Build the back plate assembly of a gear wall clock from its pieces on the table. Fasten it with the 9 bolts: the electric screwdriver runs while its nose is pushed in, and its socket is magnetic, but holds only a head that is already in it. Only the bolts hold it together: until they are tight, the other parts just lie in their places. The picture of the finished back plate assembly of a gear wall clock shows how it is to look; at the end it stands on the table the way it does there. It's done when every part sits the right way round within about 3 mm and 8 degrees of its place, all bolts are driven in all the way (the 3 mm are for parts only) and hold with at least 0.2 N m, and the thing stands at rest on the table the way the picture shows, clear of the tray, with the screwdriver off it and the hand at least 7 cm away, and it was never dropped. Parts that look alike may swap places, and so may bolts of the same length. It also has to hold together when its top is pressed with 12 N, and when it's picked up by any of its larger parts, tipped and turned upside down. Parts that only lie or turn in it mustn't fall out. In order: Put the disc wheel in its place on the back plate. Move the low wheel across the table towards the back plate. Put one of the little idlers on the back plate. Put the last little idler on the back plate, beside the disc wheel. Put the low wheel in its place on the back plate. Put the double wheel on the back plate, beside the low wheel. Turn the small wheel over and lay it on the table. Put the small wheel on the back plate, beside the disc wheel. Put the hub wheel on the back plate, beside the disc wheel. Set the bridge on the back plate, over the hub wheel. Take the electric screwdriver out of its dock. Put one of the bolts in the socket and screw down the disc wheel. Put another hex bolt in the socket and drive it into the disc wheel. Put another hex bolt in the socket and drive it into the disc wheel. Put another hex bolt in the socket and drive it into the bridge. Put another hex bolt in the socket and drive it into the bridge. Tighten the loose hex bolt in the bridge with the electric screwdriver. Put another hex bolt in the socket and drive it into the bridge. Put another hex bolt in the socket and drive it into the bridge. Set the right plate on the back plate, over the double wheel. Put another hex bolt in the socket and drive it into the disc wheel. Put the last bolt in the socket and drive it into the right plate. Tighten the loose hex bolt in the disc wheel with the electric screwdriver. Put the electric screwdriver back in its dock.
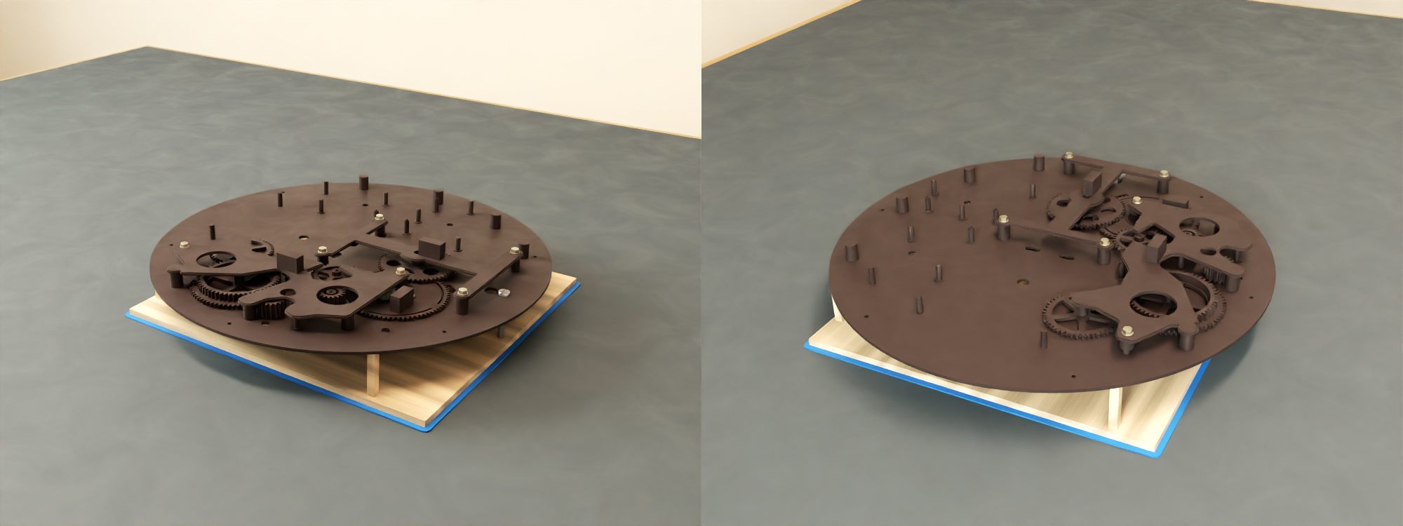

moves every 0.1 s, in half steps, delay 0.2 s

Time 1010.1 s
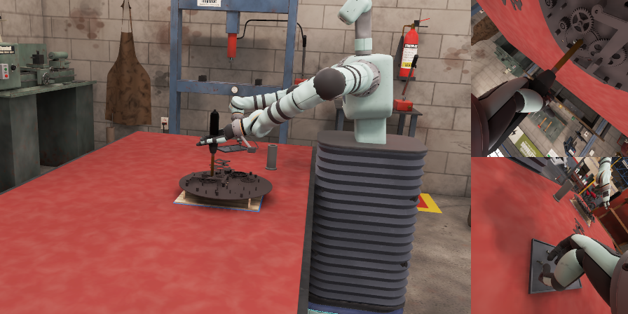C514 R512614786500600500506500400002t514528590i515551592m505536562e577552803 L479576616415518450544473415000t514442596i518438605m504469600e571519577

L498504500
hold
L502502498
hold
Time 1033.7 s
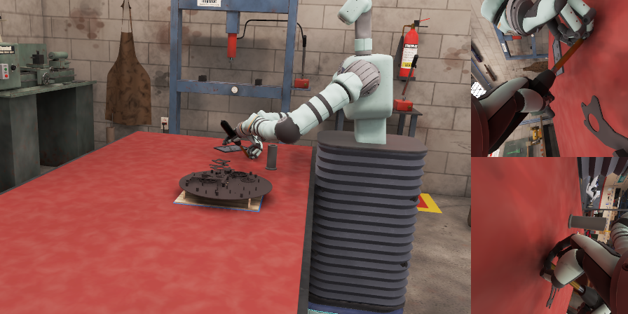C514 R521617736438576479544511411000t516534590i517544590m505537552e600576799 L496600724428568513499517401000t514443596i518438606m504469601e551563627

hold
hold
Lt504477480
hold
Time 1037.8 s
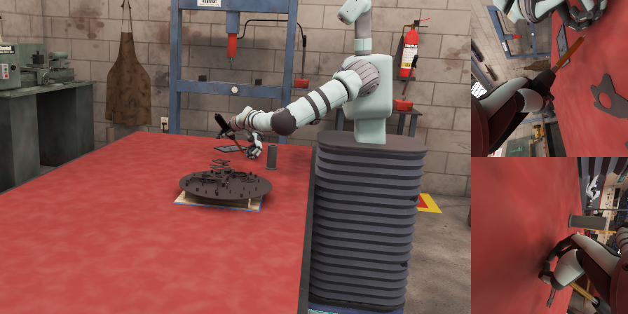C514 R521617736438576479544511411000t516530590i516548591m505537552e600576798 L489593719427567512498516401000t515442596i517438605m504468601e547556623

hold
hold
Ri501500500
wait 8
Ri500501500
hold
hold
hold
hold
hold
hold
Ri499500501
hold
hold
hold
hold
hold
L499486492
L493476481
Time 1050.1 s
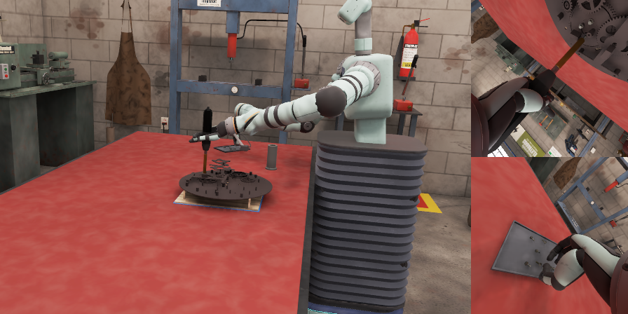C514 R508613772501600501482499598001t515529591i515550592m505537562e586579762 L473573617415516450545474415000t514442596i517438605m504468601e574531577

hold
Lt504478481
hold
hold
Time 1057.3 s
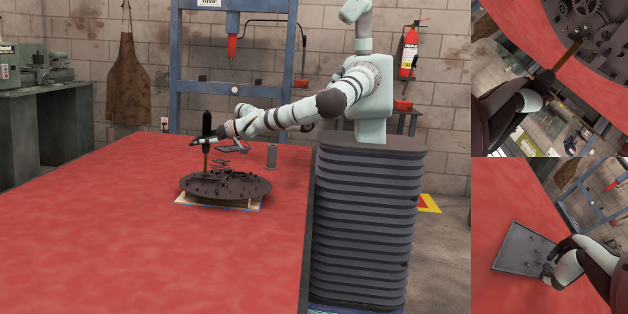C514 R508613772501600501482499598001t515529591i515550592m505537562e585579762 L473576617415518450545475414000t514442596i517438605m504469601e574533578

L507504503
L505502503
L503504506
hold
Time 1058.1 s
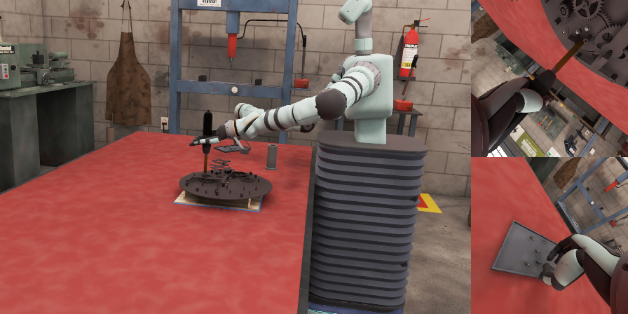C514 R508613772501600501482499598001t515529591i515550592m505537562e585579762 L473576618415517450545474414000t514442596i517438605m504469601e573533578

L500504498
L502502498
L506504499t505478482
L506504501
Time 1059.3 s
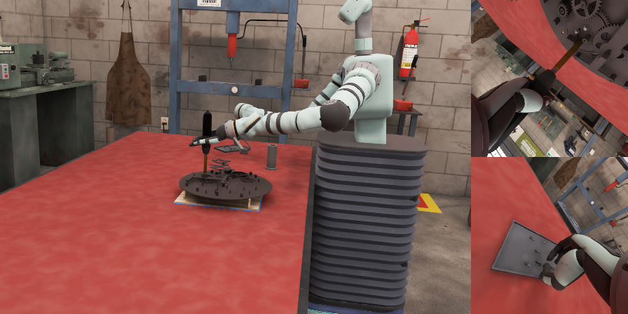C514 R508613772501600501482499598001t515529591i515550592m505537562e585579762 L473576617415517450545475414000t514442596i517438605m504468601e577542578

R498508498498508502500e490494502
R495514497500510500500
R497516496500510500500
R500512498
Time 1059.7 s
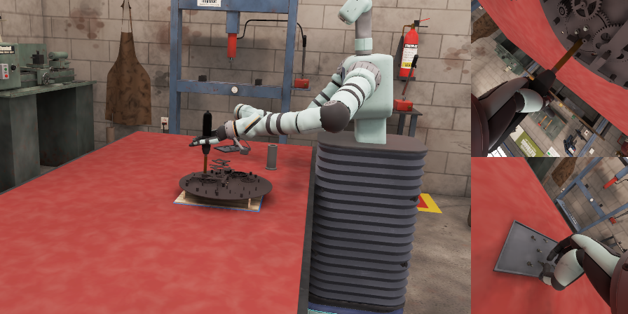C514 R507615772500600500487500599001t515529591i515550592m505537562e584578762 L473576617415517450545475414000t514442596i517438605m504468601e577542578

R502510502 Lt505477480
R500506502 L502504502
R500502502
Lt505478481
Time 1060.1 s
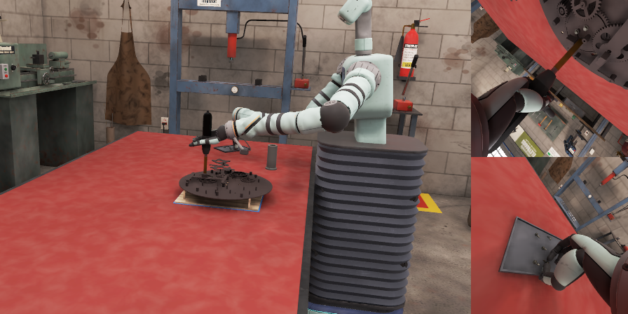C514 R507618771500600500489500599001t515529591i515550592m505537562e584578761 L473577617415517450545475414000t514442596i517438605m504468601e577542578

Rt500501500i500499500
R502500502t500502499i500498499 Lm501506497
Rt500504498i500496498m500500498
R500500502t501505497i501495497m500500497
Rt501505498i501495498 Lm501506496
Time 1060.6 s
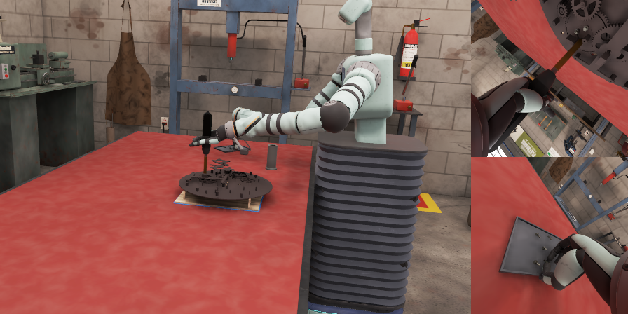C514 R507618771500600500489500599000t515531590i515549591m505537562e584578761 L473577617415517450545475414000t515442596i517438605m504468601e577542579

R500500500m500500497
Rt500504499
Rt500504499i500496499m500500497
R500498502 L502502502
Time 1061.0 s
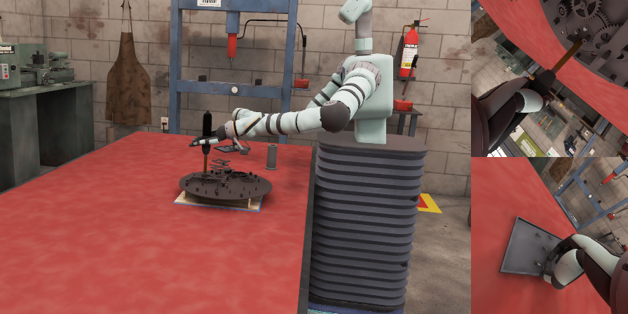C514 R507618771500600500489500599000t515534589i516545590m505537558e583578761 L473577617415517450545475414000t515442596i517438605m504469601e577542579

Rt500504498m500500497
Rt500505498i501496498
Rm500500498
Rm500501498
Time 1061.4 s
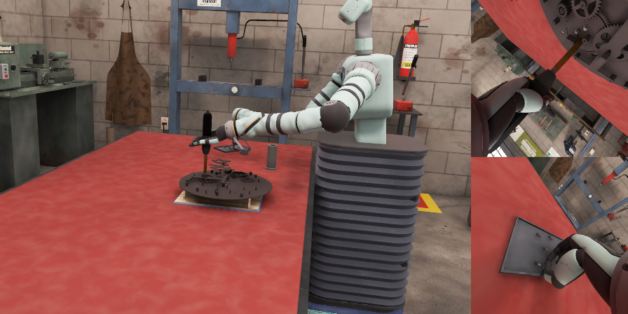C514 R507618771500600500489500599000t515534589i516545591m505537555e583578761 L473577617415517450545475414000t515442596i517438605m504469601e577542578

hold
hold
hold
hold
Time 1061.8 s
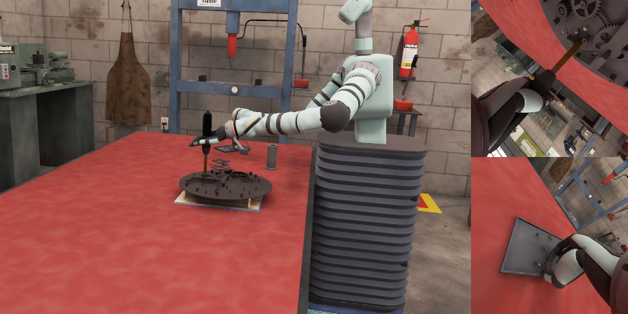C514 R507618771500600500489500599000t515534589i516545591m505538553e583578761 L473576617415517450545475414000t515442596i517438605m504469601e577542578

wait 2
L502494502
L502484502
L502478502
Rt501505498 L502470502
L505474503t504478482
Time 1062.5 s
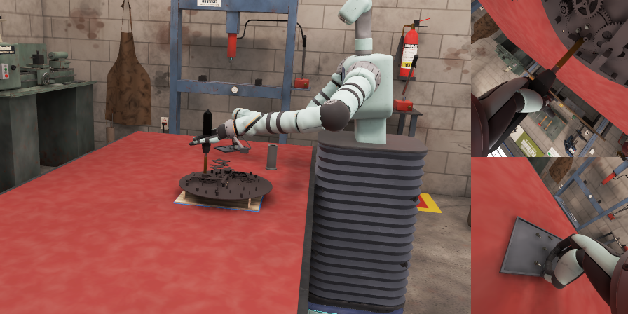C514 R506618771500600500489500599000t515534589i516545591m505538553e583578761 L473575617415517450545474414000t515442596i517438605m504469601e577541578

hold
hold
Li500508499m501505497
Lt504477481
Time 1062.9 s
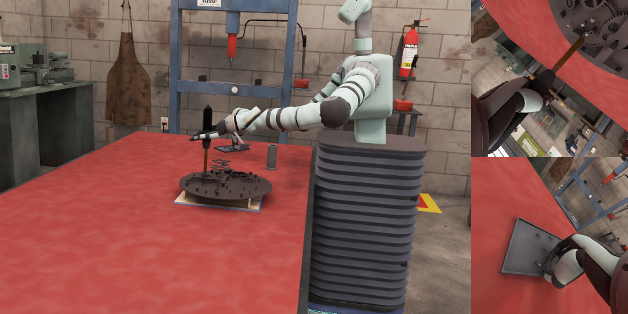C514 R507618771500600500489500599000t515534590i516545591m505538553e583578761 L473572617415516450545474415000t515442596i517438605m504469601e577539577

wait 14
Lt504477480
hold
hold
Lt504478481
hold
hold
Rt501505497
hold
hold
hold
hold
hold
hold
hold
Ri500496498
hold
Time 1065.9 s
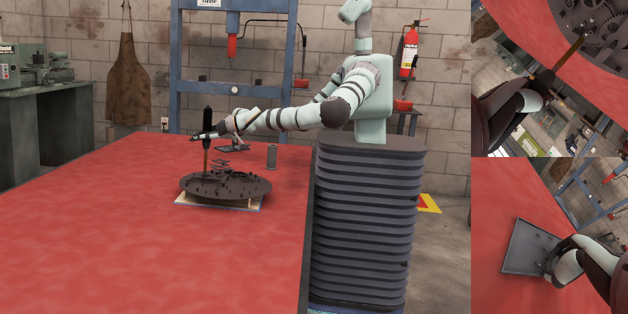C514 R507618771500600500489500599000t515534589i516545591m505538553e583578762 L473572617415516450545474415000t515442596i518438605m504469601e577539577

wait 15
Lt503478482
hold
hold
hold
hold
hold
Lt504477481
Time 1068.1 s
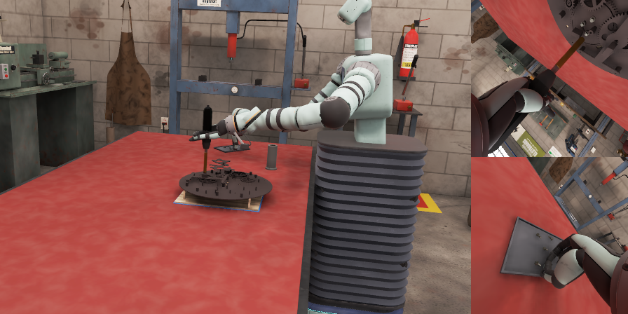C514 R506618771500600500489500599000t515534589i516545591m505538553e583578762 L473572617415516450545474415000t515442596i518438605m504468601e577539577

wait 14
Lm500504498
hold
Lt504477480
Lm501505497
hold
Lt504478481m501506496
hold
hold
hold
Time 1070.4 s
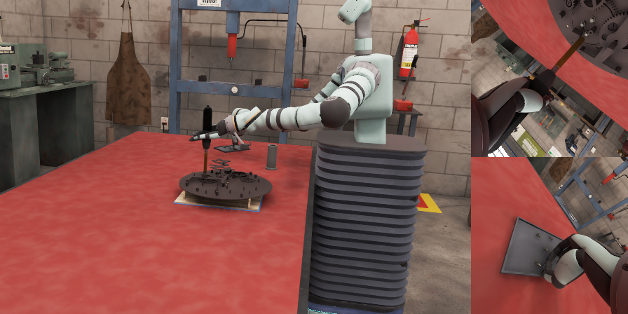C514 R506618771500600500489500599000t515534589i516545591m505538553e583578762 L473572617415516450545474415000t515442596i518438605m504468601e577539577

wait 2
R502490502500494502500
R502480500500484502500
R505476493500466500500
R508478488500448500500
R510484486500440500500e528512560
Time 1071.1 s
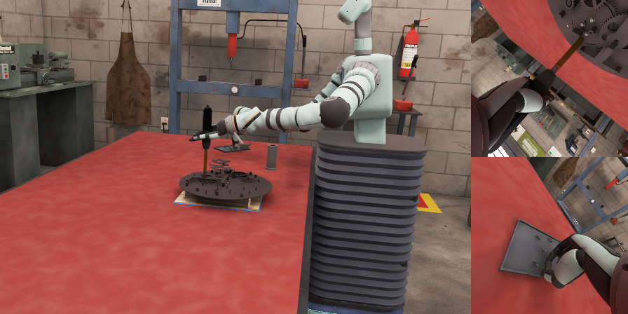C514 R507615771500600500475500597000t515534590i516545591m505538553e586580764 L473572617415516450545474415000t515442596i518438605m504468601e577539577

R509490482498440500500e522502571
R511494480498440498500
R511496478498438498500
R511498478498438500500e517488564
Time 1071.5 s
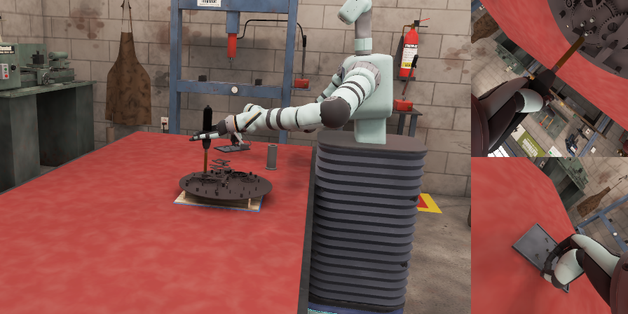C514 R508613766500600501435499576000t515534590i516545591m505538553e593581778 L473572617415516450545474415000t515442596i518438605m504468601e577539577

R512498478498440500500 Li499509499
R512498478498440500500
R511500480498438500500
R511498480498438498500
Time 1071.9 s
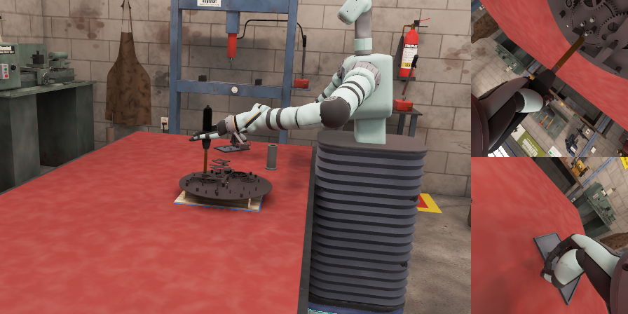C514 R511613761500600501408500538000t515534589i516545591m505538553e596579790 L473572617415516450545474415000t515442596i517437606m504468601e577539577

R511494480498440498500 Lt503478482
R509494480498440500500i501497499e493466544
R509496480498440500500 Lm501505497
R509496480498440500500t501506497i501496499 Lt504477481
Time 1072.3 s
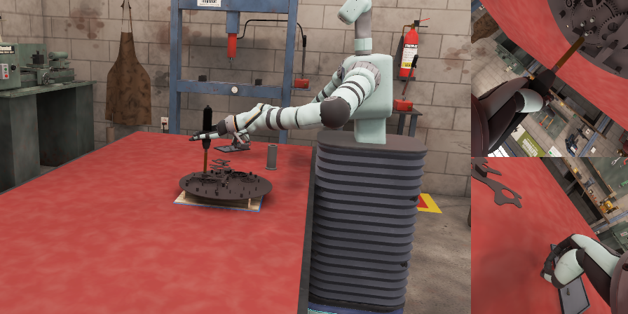C514 R513613756500600501400500492000t515534589i516545591m505538553e597573800 L473572617415516450545474415000t514442596i517438606m504468601e577539577

R511496480498438500500i500496498
R511496478498438498500
R509498480498440498500
R509500480498440500500
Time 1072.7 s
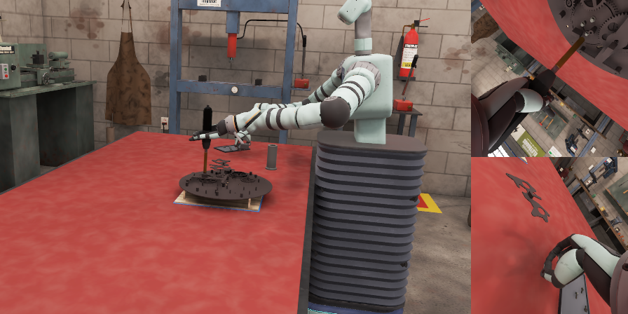C514 R515614751500600501415501448000t515535590i516545591m505538553e594566806 L473572617415516450545474415000t514442596i517438606m504468601e577539577

R507502481498440500500 L502494502
R504506487498448500500 L503482504m501505498
R503510495498458500500 L503470508
R502510500500476498500 L507468517502502498500
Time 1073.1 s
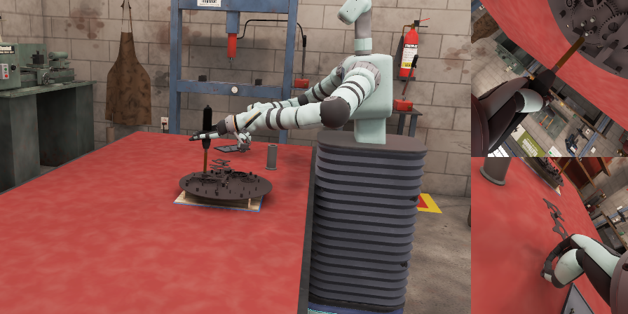C514 R516615747500600500445500417000t515535590i516545591m505538553e589562806 L473571617415516450545474415000t514442596i517438606m504468601e577538577

R502506500500492498500 L507474531505504495500m501506496
R502504500 L507482541509506492500
R500504500 L509490551509508492500
R500502500 L512496557509508492500m501505497
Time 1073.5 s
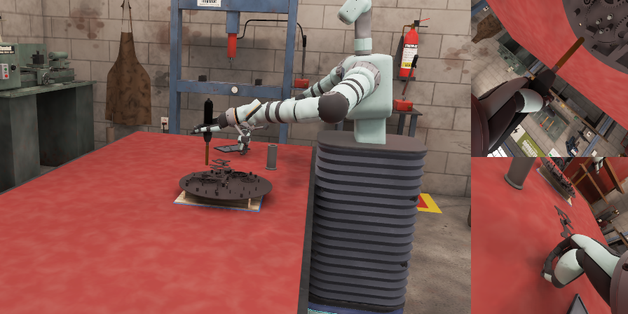C514 R516618746501600500454500411000t515535590i516545591m505538553e587562804 L473566623414521453542476413000t514442596i517438606m504468601e575535578

R502502500t501504497 L514498561511508490500
Rt500502499i500499499 L512500563512508490500
R502500502t500499500i500501500 L512500563512508490500
R503500504 L511500563511510490500
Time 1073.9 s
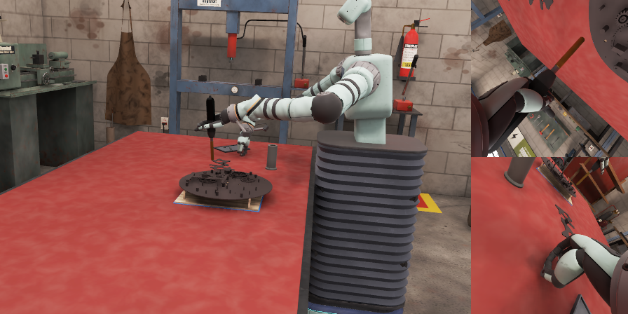C514 R516619746501600500454500411000t515535590i516545591m505538553e587563803 L475567636413529460536480409000t514442596i517438606m504468601e571537581

R503500504 L511500563511510490500
R502500502t500499500i500501500 L511500563511508490500
L511502565511508492500
R502502502 L513500567511510492500
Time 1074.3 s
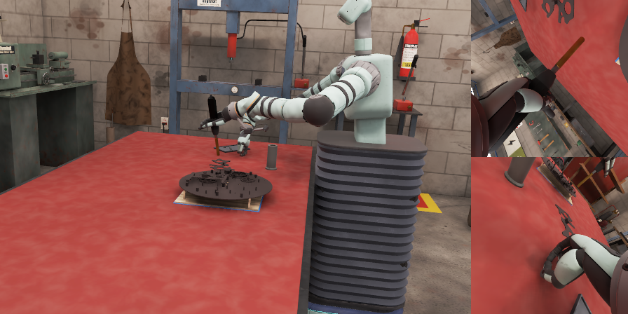C514 R516619746501600500454500411000t515534590i516546591m505538553e587563803 L477568651413538468528485405000t514442596i517438606m504468601e565540585

Rt500501501i500500502m500499510 L513500565511510490500
Rt499503501i500497502 L511502565511508490500e472508529
L511504565512508490500
Rt500500499i500501500m500500502 L513506567512510490500
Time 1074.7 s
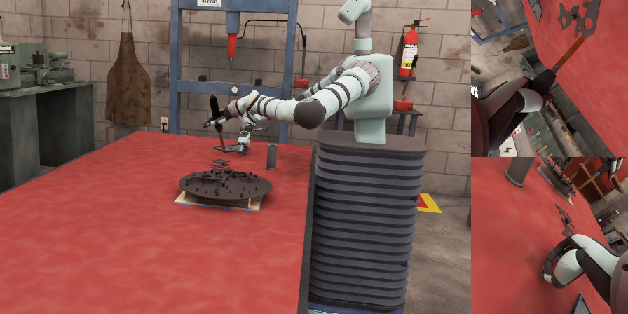C514 R516619746501600500454500411000t515534590i516545591m506536560e587563803 L479570665414546477521491403000t514442596i517438606m504468601e560543592

Rt500502498i500499498m500500499 L515506568511510490500
R504494501503494506500i500498498m500500497 L515508566511508490500
R506484499506484509500t500503499 L513510565511508490500
R509478492511470518500t501503499i501496499m500500497 L513514565511510492500
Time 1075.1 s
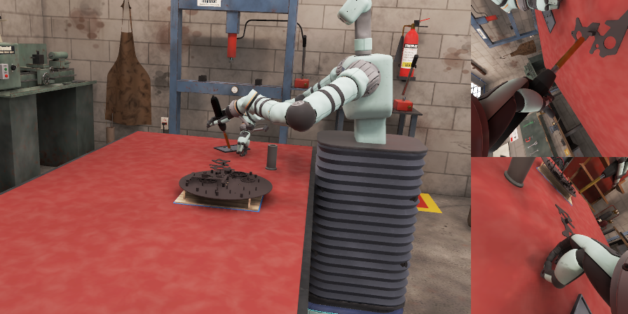C514 R516619746499600501456500410000t515535590i516546591m506537561e587563803 L482573680417553486515498401000t514442596i517438606m504468601e555547599

R512478488517456528500t501504498i501496498m500500497 L515516566511510492500i500508499
R513484484516450534500t501505498i501495498 L515520566512510490500
R515490479512450535500t501505497i501495497m500500497 L513522565512508490500
R515496479508450535500 L512526561511508492500
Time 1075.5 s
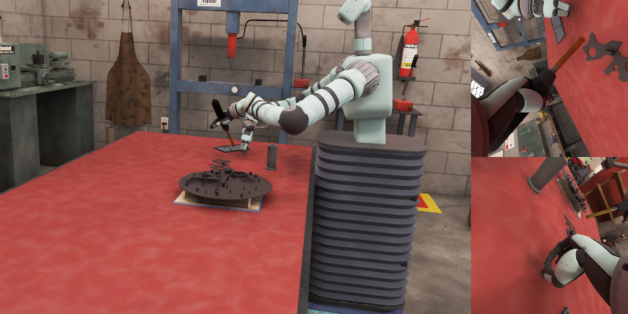C514 R517615744478597508484505401000t515535590i516545591m506537557e588562805 L484578695420560497508505400000t514442596i517438606m504468601e552552608

R515500481504450536500m500500498 L512526557509508492500
R515500481500450536500m500500498 L513526553509508492500
R515500483496450537500m500500498 L514526550509508492500
R512502484493456534500m500501498 L515524544509508492500
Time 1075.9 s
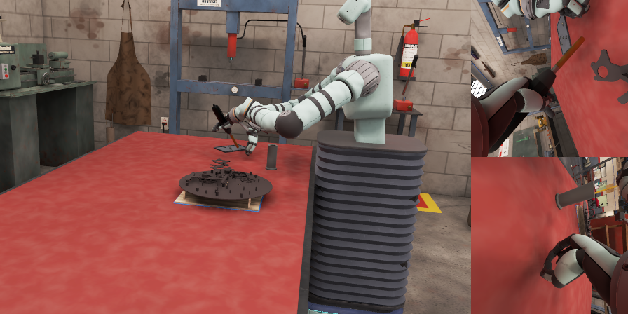C514 R519615739451587498521509403000t515535590i517545591m506537555e591565805 L486585709423564506503512401000t514442596i517438606m504468601e550557617

R508506487494464525500 L514522538507506495500
R507506491496478515500 L517522530
R503506495 L520520523502502498500
R502506498 L521516517
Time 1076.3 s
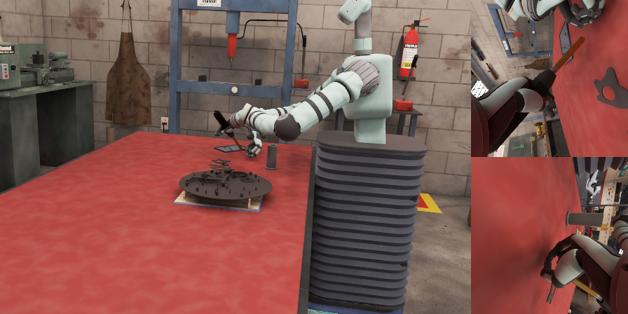C514 R520616736438576479544511411000t515535590i517545591m506538553e595568805 L489591718426567512499517401000t514442596i517438606m504468601e551561624

R504504497 L518516511
R504502497 L513514508
L511508504
R502502500 L509504503
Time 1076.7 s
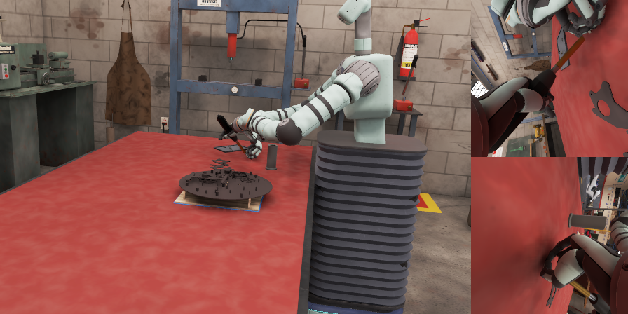C514 R520617736438576479544511411000t515535590i517545591m506538553e595569804 L492595721427567512499517401000t514442596i517438606m504468601e553565626

Lm500504498
R502500500
hold
Lm501505497
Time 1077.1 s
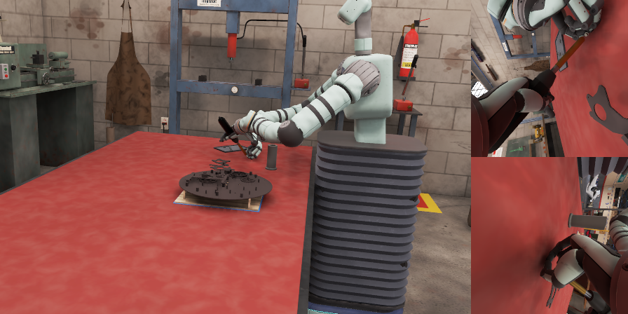C514 R520617736438576479544511411000t515534590i517545591m506538553e595569804 L493597721427567512499517401000t515442596i517438606m504468602e554566627

hold
Li500508499
hold
Rt501505498
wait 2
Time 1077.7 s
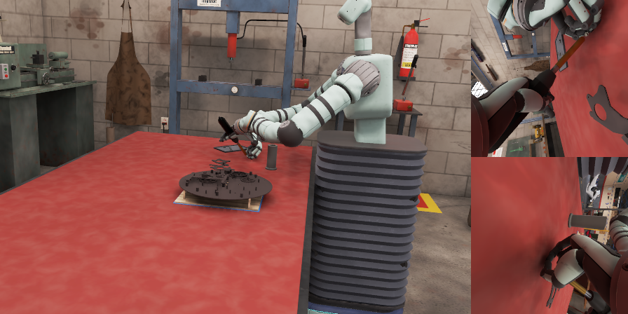C514 R520617736438576479544511411000t515534590i517545591m506538553e595569804 L493597721427567512499517401000t515442596i517438606m504468602e554566627

hold
hold
hold
hold
hold
Lm501506497
hold
hold
Lm501506496
hold
hold
hold
hold
Lm501505497
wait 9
Rt501507497i501493496
Rt502512494i502489493
Rt502512493i502488492
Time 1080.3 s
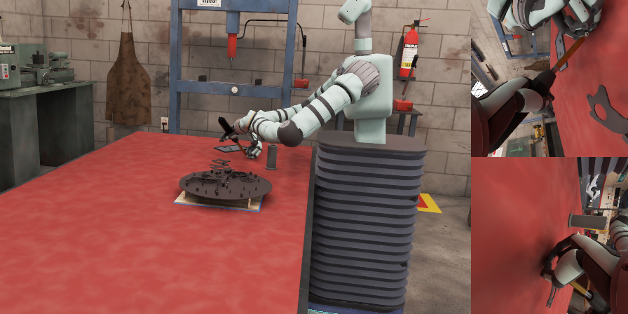C514 R520617736438576479544511411000t515534590i517545591m506538553e595569804 L493597721427567512499517401000t515442596i517438606m504468601e554566627

hold
hold
hold
hold
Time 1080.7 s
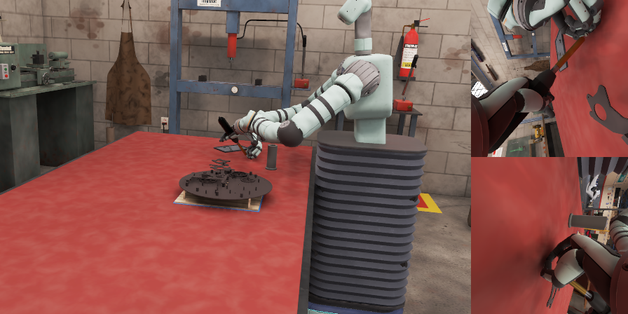C514 R521617736438576479544511411000t515535590i516545591m506538553e595569804 L493597721427567512499517401000t515442596i517438606m504468601e554566627

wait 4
L504498499
L504500499
L504500499
L506502501
L507502503
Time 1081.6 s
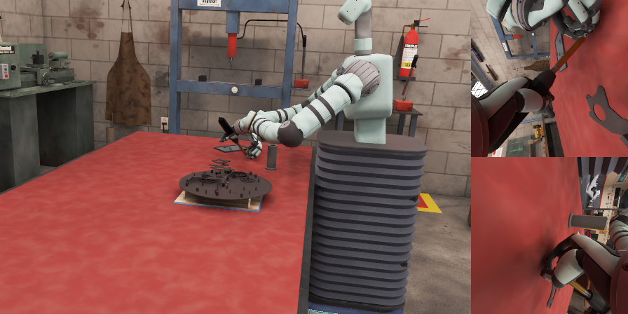C514 R521617736438576479544511411000t515535590i516545591m506538553e595569804 L493597721427567512499517401000t515442596i517438606m504468601e554566627

L506500501
L504500501
Rt502512493 L504500501
L506500499
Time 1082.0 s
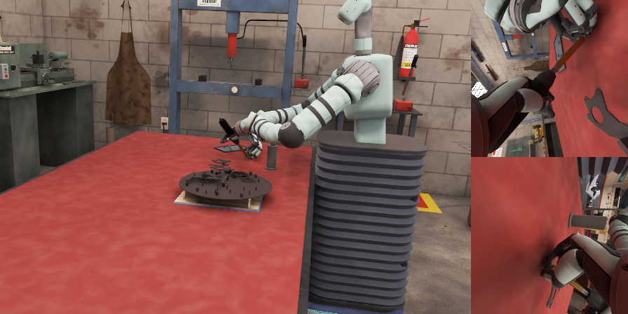C514 R521617736438576479544511411000t515535590i516545591m506538553e595569804 L494598722427567512499517401000t515442596i517438606m504468601e555567627

L506500499
L506500501
L509502503
L509504505
